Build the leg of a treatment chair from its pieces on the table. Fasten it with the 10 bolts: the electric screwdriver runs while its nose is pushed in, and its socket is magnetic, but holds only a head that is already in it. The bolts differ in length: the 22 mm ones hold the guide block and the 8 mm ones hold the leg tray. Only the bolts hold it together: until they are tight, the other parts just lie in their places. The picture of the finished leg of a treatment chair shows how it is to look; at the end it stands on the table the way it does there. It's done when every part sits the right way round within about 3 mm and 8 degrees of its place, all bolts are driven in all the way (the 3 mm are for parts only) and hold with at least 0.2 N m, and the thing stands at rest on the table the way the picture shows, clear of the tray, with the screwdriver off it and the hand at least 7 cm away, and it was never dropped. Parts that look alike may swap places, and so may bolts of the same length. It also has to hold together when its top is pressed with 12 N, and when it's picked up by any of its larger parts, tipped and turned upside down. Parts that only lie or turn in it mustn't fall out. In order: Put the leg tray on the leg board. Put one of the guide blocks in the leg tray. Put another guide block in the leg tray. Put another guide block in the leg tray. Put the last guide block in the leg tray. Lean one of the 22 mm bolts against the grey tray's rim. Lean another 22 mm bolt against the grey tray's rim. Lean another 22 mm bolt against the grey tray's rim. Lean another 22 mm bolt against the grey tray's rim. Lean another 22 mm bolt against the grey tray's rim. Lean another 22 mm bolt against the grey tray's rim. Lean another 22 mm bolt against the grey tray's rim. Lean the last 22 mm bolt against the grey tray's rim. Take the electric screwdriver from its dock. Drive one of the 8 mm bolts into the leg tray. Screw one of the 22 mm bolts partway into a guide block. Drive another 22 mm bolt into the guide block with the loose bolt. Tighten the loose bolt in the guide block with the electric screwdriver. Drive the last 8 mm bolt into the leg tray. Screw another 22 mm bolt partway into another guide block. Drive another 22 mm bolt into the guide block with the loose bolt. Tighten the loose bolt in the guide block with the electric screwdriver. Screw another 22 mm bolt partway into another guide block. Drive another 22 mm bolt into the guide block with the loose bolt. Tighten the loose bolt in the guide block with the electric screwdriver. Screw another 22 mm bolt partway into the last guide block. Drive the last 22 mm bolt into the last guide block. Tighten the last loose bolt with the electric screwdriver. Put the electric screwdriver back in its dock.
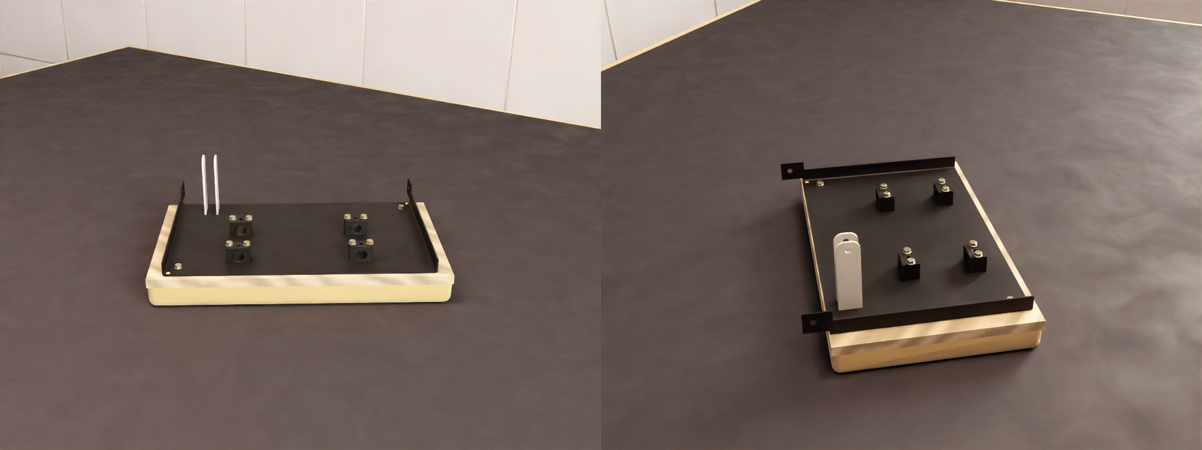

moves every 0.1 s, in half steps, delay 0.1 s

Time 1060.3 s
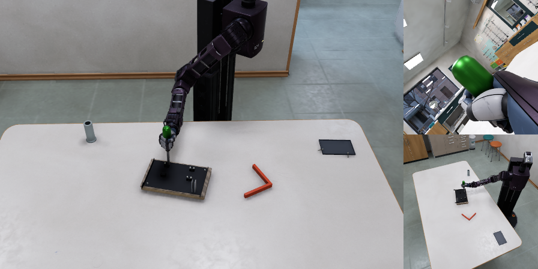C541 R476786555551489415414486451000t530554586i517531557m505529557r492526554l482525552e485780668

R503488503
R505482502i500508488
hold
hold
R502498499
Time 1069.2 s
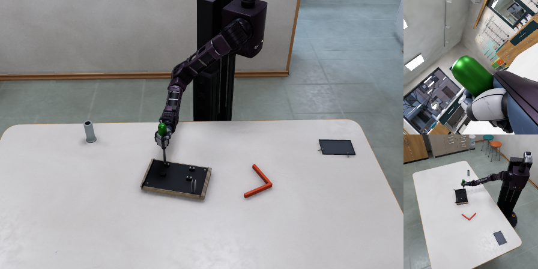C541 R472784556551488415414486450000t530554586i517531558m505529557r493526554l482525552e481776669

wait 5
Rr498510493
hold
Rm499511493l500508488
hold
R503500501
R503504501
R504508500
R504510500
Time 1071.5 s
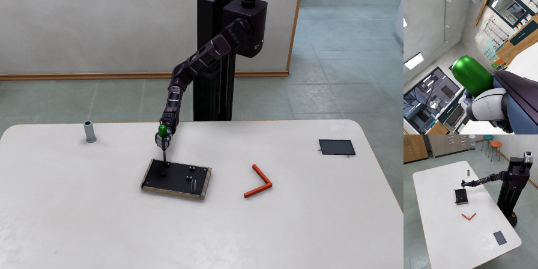C541 R473786556551489415414485450000t530554586i517531558m504529557r492526554l482525552e481776668

R504506500
hold
hold
R503506503i500508488
hold
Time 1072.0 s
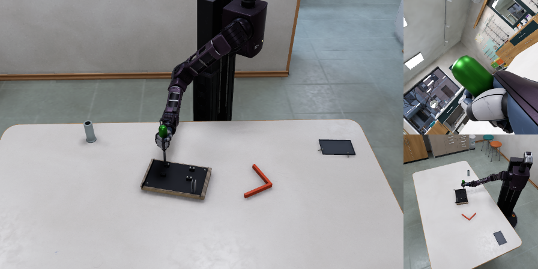C541 R473786555551490415415485450000t530554586i517531558m505529557r492526554l482525552e481776668

R501506502
hold
R502506499
Rm500511493
hold
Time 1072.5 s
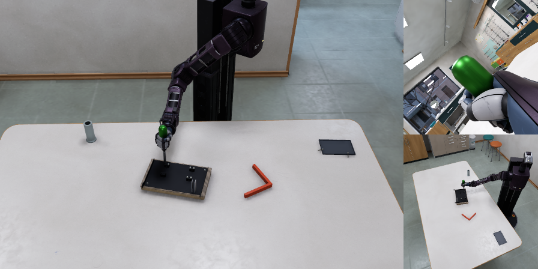C541 R473786556551489415415485450000t530554586i517531558m505529557r492526554l482525552e481776668

hold
R502506499
hold
R503506501
R503506501
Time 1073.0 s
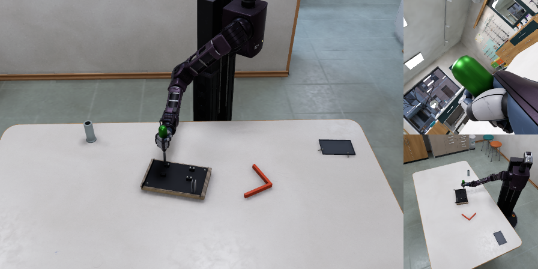C541 R473787555551489415415485450000t530554586i517531558m505530558r492526554l482525552e481776668

hold
hold
R503506501r499510492
R503508501
hold
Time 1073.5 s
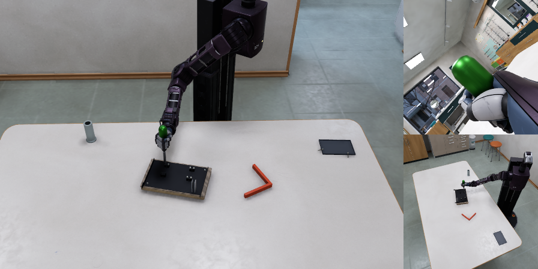C541 R473787556552489415415485450000t530554586i517531557m505529557r493526554l482525552e481776668

hold
hold
hold
hold
Rm499510493
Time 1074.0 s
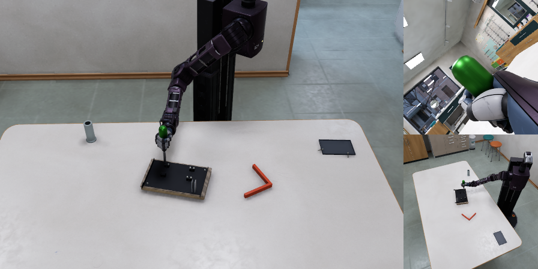C541 R473787556552489415415485450000t530554586i517531558m505530558r493526554l482525552e481776668

hold
hold
hold
hold
Rr498510493e493494494
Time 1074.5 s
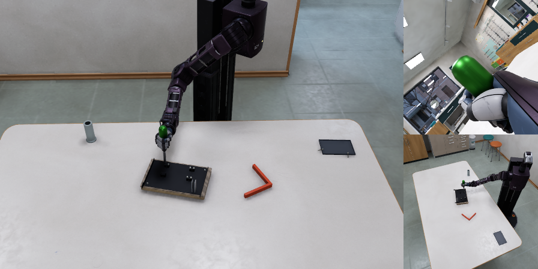C541 R473787556552489415415485450000t530554586i517531558m504530558r493526554l482525552e481776668

hold
hold
hold
R503504501499498498500
R501498504499494498500
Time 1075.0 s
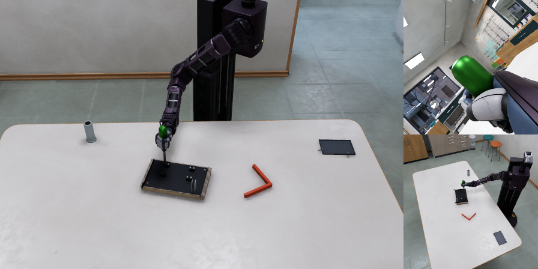C541 R473787556552489415415485450000t530554586i517531558m504530558r492526554l482525552e480775667

R502494506499492498500
R502492506497494499500
R501490504
R501484502
R503482501
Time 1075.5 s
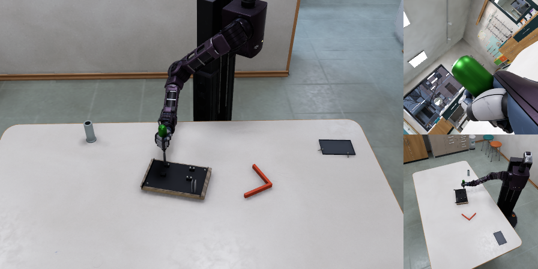C541 R473786556555488417417486447000t530554586i517531558m504530558r492526554l482526552e478772668

R503488503m500510492r499510492
hold
R503496501
hold
hold
Rr499510492
hold
hold
hold
Rm500511493
hold
hold
hold
hold
Rl500508488
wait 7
Rr499510493
Ri500509489
hold
hold
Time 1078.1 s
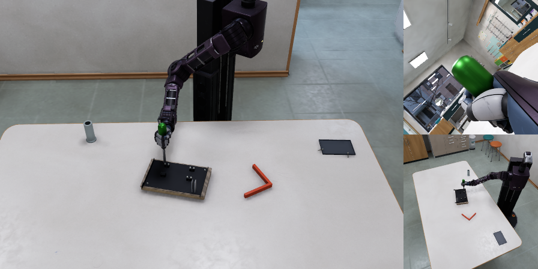C541 R473784556555488417417485447000t530554586i517531558m505530558r492526554l482526552e477772668

Rm499510492
hold
hold
hold
hold
hold
Ri501508488
Rr499510492
hold
hold
hold
hold
hold
hold
Rm500511493
hold
hold
hold
Ri500508488
hold
hold
Rm500510492
hold
Rr499509492
hold
hold
hold
hold
hold
Rr498510492
hold
hold
hold
hold
hold
Rr499510492
hold
hold
hold
hold
hold
hold
hold
hold
Rr499510493
Rm499511493
hold
hold
hold
hold
hold
hold
hold
Rm500510492l500508487
hold
Rr499510492
hold
hold
hold
hold
hold
hold
hold
Rm500511493
Ri501508487
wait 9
Ri500508488
hold
hold
hold
hold
hold
hold
Rm500510492
hold
hold
hold
hold
hold
hold
hold
hold
Rm499511493
hold
hold
hold
Rl501508487
hold
hold
hold
hold
hold
hold
hold
hold
R505496502
R520490507501496504500
R540486514502490506500
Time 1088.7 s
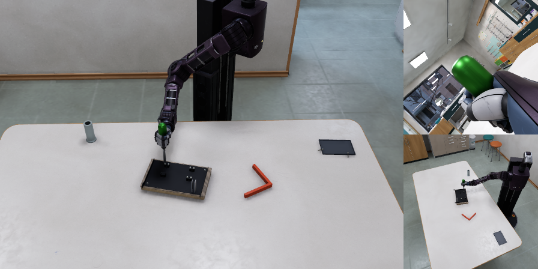C541 R473784556555488417417485447000t530554586i517531558m504530558r492526554l482526552e477772668

R570494524502482512500l500508488
R594508532503476514500m500510492
R607514538502472516500
R608516540502472516500
R606516540500472517500
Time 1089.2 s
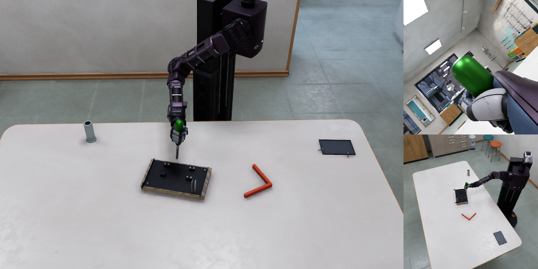C541 R492785563569495428428479433000t530554586i517531558m505529557r492526554l482525552e477771674

R608518540501470519500
R608518540501470519500
R610516539500470517500
R610516541498472518500
R611516543498470518500
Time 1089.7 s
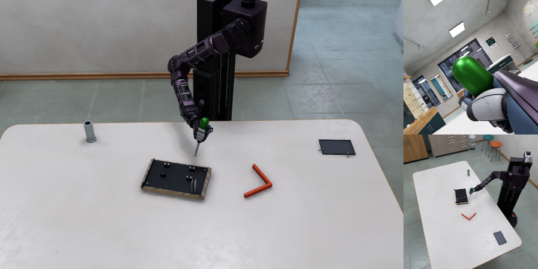C541 R518789573583505445449471419000t530554586i517531558m505529557r492526554l482525552e477770677

R609518543496470519500
R608520540496470517500m500511493
R608520540496470517500
R610520539496470517500
R609520543494472517500
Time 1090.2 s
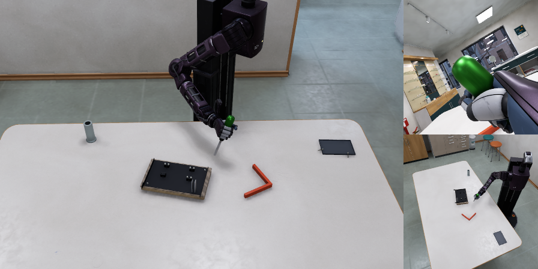C541 R543794583593515465473463411000t530554586i517531558m505530558r492526554l482526552e478772674

R610520545491472516500
R612520544491470516500
R613520542491470516500
R612520540491470516500
R611518538491472514500
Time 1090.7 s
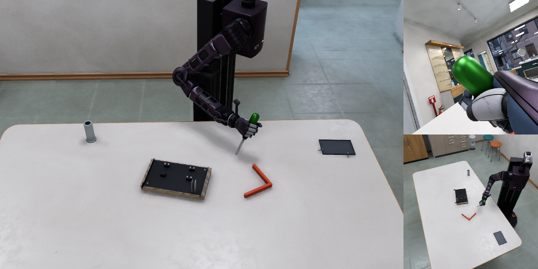C541 R570800594596525486499455411000t530554586i517531558m505530558r492526554l482526552e483778667

R611516536491472514500
R611516538490470513500
R611516538488470513500
R610516539488470513500
R610516539486472514500
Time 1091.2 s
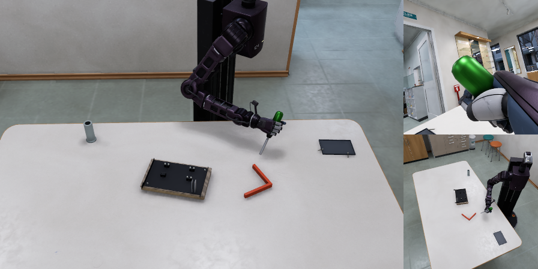C541 R596804603594534505523448418000t530554586i517531558m505530558r492526554l482526552e492785654

R610518539485472512500
R610516541487472511500
R611516543487472511500
R608516541485472510500m499510492r498509492
R608518540484472508500i501508489
